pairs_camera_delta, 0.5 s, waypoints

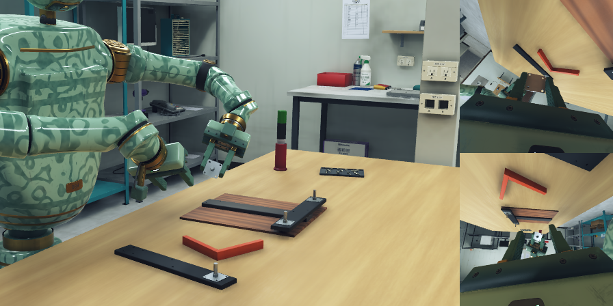R -114 61 1367, 31 46 83, -95 17 26, 50. L -41 37 1575, -33 76 -56, 93 36 -6, 37. Base. Camera 502, 2 -98 -20

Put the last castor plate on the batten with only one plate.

R: position x=+30 y=+5 z=+55 rotation rx=+11.0 ry=+8.3 rz=+12.4 | L: position x=-7 y=+3 z=-86 rotation rx=-16.7 ry=+15.3 rz=-10.9 grip=-37 | base forward=+0 left=+0 turn_left=+0.0
